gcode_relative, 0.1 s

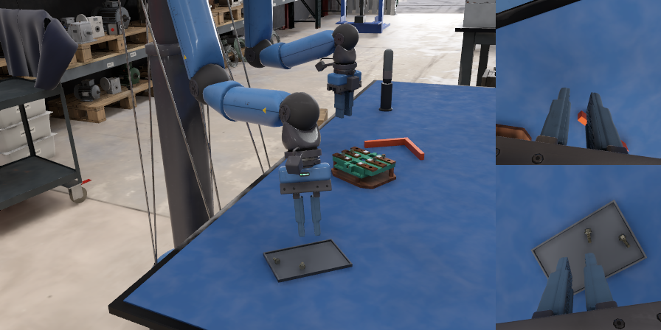R 519 -458 66, 19 -26 -94, -90 -42 -7, 18. L 365 168 97, 0 -1 -100, 44 90 -1, 22. Base. Camera 852 -1228 559, -47 79 -39, 87 49 -6

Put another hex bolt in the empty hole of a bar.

T1 G91 G1 X2.1 Y-13.7 Z-8.7 A4.0 B2.9 C-0.2 S18.3
